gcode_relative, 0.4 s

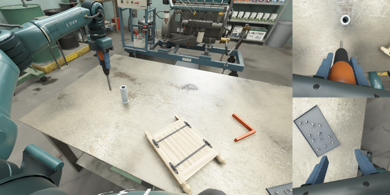R 350 -351 106, 4 -13 -99, -95 -31 0, 60. L 540 450 297, 0 0 -100, -27 -96 0, 37. Base. Head 25 41. Camera 106 35 587, 68 32 -66, 42 -91 0

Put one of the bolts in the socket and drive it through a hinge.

T2 G91 G1 X0.0 Y0.0 Z0.0 A0.0 B0.0 C0.0 S27.3
M100 (base) 2.9 -16.1 2.0
